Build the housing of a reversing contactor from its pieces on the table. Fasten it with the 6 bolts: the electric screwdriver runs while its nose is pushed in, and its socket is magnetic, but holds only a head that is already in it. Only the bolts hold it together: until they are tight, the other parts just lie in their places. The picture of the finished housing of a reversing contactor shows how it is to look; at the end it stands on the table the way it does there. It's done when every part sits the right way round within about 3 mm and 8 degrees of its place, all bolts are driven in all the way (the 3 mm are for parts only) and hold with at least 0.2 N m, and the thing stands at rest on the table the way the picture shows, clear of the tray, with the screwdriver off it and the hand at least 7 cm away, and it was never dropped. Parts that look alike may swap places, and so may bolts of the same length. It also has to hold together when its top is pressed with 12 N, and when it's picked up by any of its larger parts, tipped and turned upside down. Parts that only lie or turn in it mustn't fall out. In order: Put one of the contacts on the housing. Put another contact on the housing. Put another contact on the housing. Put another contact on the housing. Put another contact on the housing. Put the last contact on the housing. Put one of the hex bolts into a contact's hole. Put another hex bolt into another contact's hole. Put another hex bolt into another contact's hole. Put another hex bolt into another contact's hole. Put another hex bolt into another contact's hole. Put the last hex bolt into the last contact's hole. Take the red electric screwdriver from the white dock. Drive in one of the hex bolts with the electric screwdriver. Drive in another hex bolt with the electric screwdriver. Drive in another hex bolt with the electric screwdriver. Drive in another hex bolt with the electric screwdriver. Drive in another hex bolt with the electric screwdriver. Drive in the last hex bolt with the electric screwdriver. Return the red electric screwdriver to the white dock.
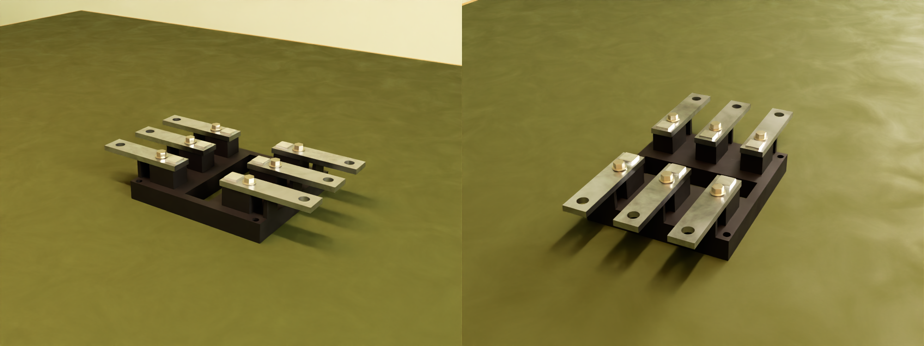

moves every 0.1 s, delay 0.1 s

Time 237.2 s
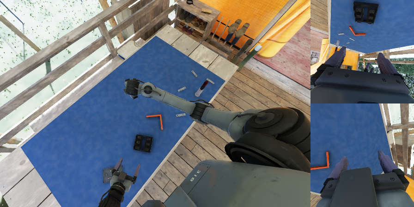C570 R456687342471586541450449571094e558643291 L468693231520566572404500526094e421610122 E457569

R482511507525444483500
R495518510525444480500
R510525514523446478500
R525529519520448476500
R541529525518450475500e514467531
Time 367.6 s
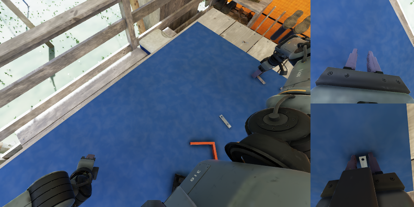C569 R674678374500600500590500543038e625574318 L428650239469590532522474594031e395551184 E457569

hold
R500501501501500500470
hold
hold
hold
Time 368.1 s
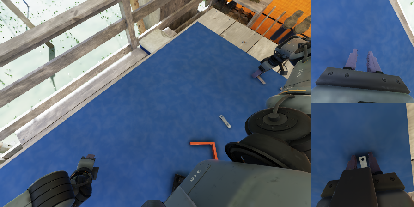C569 R674678374499600500590501543029e625573317 L428650239469590532522474594031e395551184 E457569

hold
hold
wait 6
R500498499 L500497500
R500492499e500491500 L500491500
R500483500e499483501 L500483500
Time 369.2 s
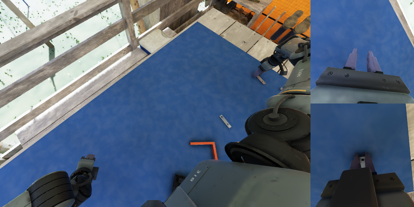C569 R674678374499600501590500543019e626573317 L428649239469590532522474594031e395550183 E457569

R501475501e499477501 L500477500e500476501
R499472501e499473501 L500473500e500473501
R500470500e499471501 L500471500e500471501
R500472500e498471501 L500472500e500472501
R500474500499500500500e498473501 L500474500e499474501
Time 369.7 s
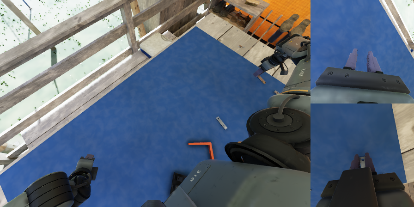C569 R674677372499600501591500542019e625572316 L426648241470590533523474594031e393549186 E457569

R500480500e497478502 L500480500e498480502
R500487500e497484502 L500487500
hold
hold
hold
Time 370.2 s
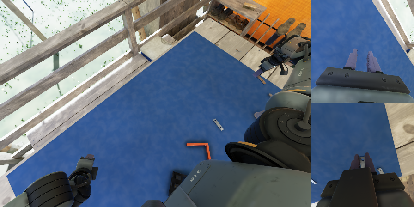C569 R673681371499600500591501542019e624576316 L426652240470590533523474594031e393553184 E457569

R500498501
hold
hold
R501499500 L500498500
R500493500e501493499 L500493500
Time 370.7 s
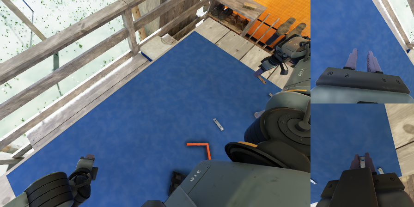C569 R673681371499600500591501542019e624576316 L426652240470590532523474594031e393553184 E457569

R500485500e501484499 L500485500
R500478500e500476500 L500478501e500478502
R500473500e500472500 L500474501e500473503
R500471500e500469500 L500472500e500471502
R500471500500500500500e499467500 L500471500e499471501
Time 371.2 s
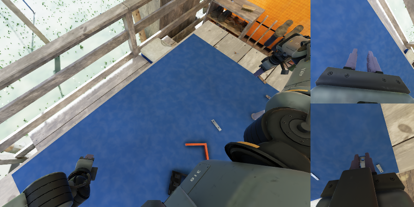C569 R671677371499600500590501543019e623573315 L426648238469590532522474594031e393549182 E457569

R500473500e499467501 L500473500e499474501
R500476499e498469502 L500478500e498478502
R499481502 L500485500
R499490503 L500493500e498493502
Re496490503
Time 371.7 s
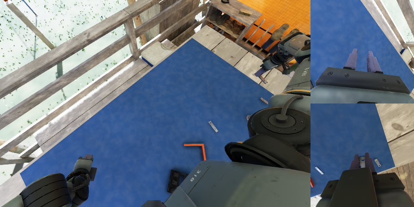C569 R675678373499600500591500542019e627574317 L428648241470590532522474594031e396549185 E457569

hold
hold
hold
hold
hold
